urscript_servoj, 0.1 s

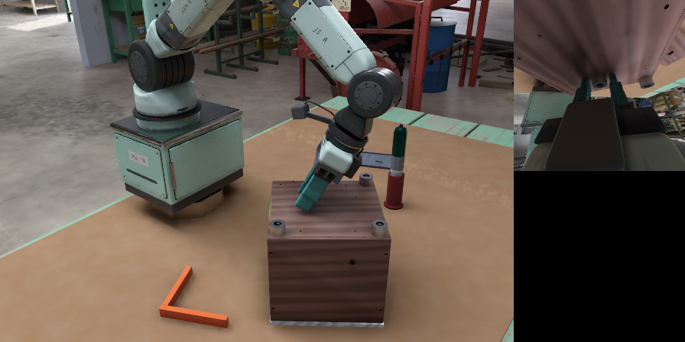R joints 6 46 9 89 -21 72 -18, 451 -87 207, -41 -24 -88, 50 -86 0, 36. Camera 890 -694 634, -61 66 -45, 75 66 -4
servoj([0.1091, 0.8094, 0.1541, 1.5594, -0.3617, 1.2555, -0.3066])
rq_move(157)

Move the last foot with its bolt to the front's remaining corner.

rq_move(255)
